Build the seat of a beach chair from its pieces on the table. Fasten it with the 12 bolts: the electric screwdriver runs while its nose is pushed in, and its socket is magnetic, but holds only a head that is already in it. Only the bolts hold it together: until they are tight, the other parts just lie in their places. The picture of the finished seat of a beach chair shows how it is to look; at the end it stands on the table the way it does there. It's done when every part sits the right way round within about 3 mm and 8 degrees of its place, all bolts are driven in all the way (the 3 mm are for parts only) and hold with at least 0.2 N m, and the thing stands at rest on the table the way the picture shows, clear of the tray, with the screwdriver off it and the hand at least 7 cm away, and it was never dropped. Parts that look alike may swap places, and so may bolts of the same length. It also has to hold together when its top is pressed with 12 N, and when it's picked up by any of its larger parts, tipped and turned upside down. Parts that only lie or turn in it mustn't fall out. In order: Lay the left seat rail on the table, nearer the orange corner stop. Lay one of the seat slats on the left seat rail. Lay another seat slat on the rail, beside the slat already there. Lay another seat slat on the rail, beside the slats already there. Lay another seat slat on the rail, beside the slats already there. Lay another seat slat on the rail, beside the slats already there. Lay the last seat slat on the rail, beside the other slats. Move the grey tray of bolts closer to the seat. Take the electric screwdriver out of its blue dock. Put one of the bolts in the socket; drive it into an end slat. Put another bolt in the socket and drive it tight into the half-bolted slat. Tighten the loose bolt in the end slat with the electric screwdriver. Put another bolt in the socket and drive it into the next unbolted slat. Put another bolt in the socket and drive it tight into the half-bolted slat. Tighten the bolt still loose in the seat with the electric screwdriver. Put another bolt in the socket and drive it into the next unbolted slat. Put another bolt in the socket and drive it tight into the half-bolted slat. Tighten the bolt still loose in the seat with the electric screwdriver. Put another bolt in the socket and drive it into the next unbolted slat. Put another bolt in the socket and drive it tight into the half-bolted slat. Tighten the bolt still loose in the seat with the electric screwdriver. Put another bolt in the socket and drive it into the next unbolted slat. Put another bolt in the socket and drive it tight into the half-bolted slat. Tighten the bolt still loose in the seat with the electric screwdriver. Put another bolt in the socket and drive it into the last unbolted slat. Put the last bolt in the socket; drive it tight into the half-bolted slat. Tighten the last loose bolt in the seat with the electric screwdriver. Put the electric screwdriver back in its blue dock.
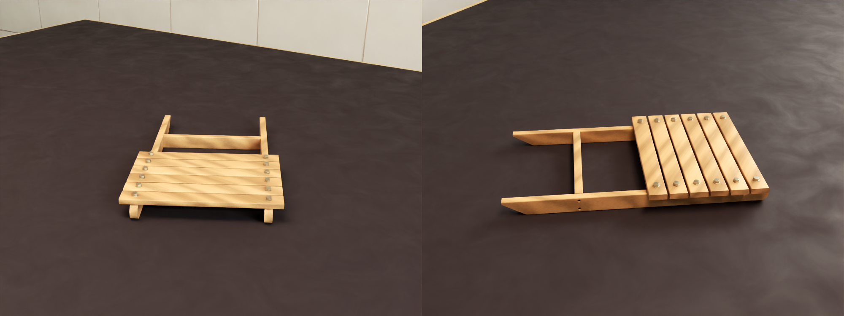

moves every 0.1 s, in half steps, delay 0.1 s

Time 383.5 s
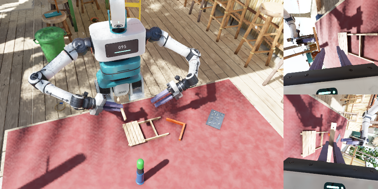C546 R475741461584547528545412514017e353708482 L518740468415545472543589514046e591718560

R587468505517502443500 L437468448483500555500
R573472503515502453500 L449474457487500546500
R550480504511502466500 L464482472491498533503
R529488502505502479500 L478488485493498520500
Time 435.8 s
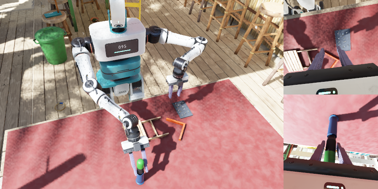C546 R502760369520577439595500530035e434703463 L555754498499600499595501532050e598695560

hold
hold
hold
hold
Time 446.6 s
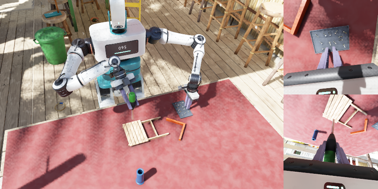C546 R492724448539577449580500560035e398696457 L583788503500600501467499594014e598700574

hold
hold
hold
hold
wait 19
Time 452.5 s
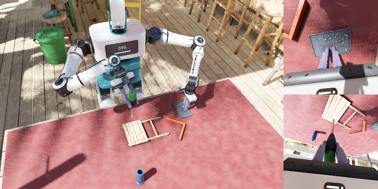C546 R491724450539577449580500560035e398696457 L581792502501600500470500595011e597702572

hold
hold
L501504497
L501496497
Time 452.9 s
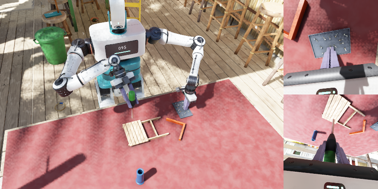C546 R491724450539577449580500560035e398696457 L581792502500600500470500595002e597702573

L497482495499500503500
L485466490495498507500e503482505
L467462482491496516500
R501498502 L441470468484494529500
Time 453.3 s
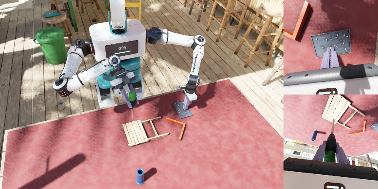C546 R492724450539577449580500560035e398696457 L579788501498600498469501595002e598700573

R508500502 L421478457479492537500
R523502508 L412482452477490540500
R537504514498498501500 L408482450476492543500
R554508518 L407482451475492546500
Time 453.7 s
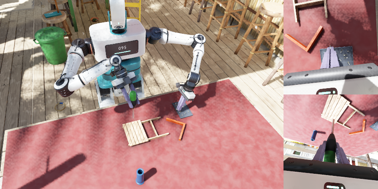C546 R494725450539577449580500560035e401696456 L564783492474595483463507593002e598699575

R563508520 L408480450476492548500
R563508520 L411480451478492547500
R554506516500498500500 L412478452479492546500
R539504513 L410478453479492546500
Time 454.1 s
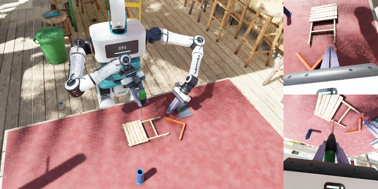C546 R507727455538577449579501561035e415696457 L545779481446576465455509589002e597704574

R524502510 L412478452479494546500
R510500506 L413476454480494547500
L414474456480494547500e467574482
L415474458481496545500
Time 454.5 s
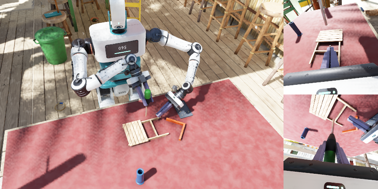C546 R513728457539577449579501561035e421696458 L526774471426547452448505585002e593716571

L427476463483496539500e442594491
L449484473487498530500e443584500
L469490485492498518500
hold
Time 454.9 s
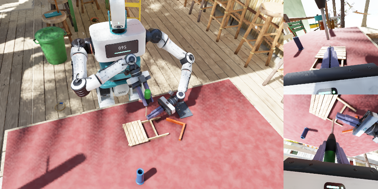C546 R513728457539577450579501562035e421696458 L511769462418518446445500584002e582734568

hold
L500500500
hold
hold
hold
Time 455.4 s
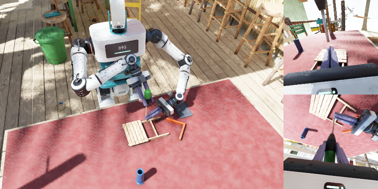C546 R513728457539577450579501562035e421696458 L509769461418514445445500583002e580736568

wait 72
R499502503
R499506503
R497510504
R497512504
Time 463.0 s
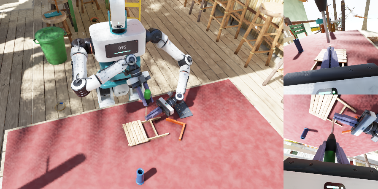C546 R513729457539577450579501561035e421697458 L509769461418514445445500583002e580736568

R497512504
R498508501
R498504501
R498504501
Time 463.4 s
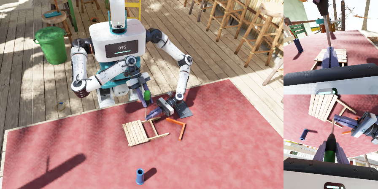C546 R512731458539577450579501562035e420699458 L509769461418514445445500583002e580736568

R500502500500498500500
R501500502500496500500 L500498500501502502500
R501498502500486500500 L500498500501508502500
R502498504500474500500 L500502500500516500500
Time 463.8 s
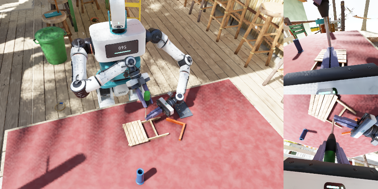C546 R512732458540577451577501564035e420699458 L509769461417514447446499584002e580736568

R503498505501470502500 L500502500499522498500
R503498505501468502500e462494498 L500502500499524498500
R503498505501468502500 L501500502502524499500e489502456
R501496506501468502500 L500500500502524499500
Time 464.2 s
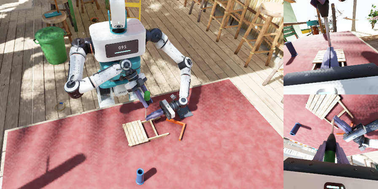C546 R513732459551577461560501580035e412699457 L509769461409514461461500592001e579736560

R501496506500468500500 L500500500500524500500
R501496506502468499500 L502500499499524498500
R501498506503468501500 L500502500499524498500
R501498506501468502500 L500502500500522500500
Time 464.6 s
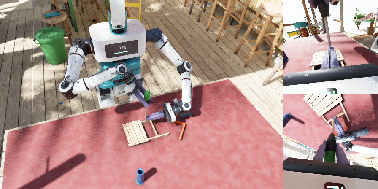C546 R513732460559577475539501592035e404701457 L509769461403514479479500598001e576736548

R499498507501468502500e478494501 L500502500502524499500
R499498507500470500500 L500500500501524497500
R500498504500478500500 L499500498499520498500
R499500503503488501500 L500500500500516500500
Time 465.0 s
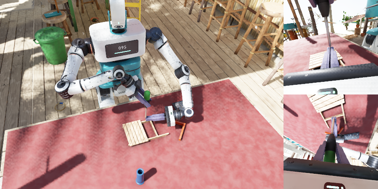C546 R514732462563577488517501599035e399700457 L509769461401514497497499600002e571734535

R499498503503494501500
L500500500500502500500
hold
hold
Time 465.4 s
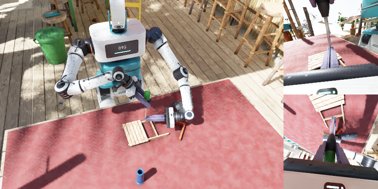C546 R514732462563577492512501599035e399701457 L509769461401514503503500600001e567733530

R498498501500500500500
hold
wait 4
L500500500500500500515
L500500500500500500513
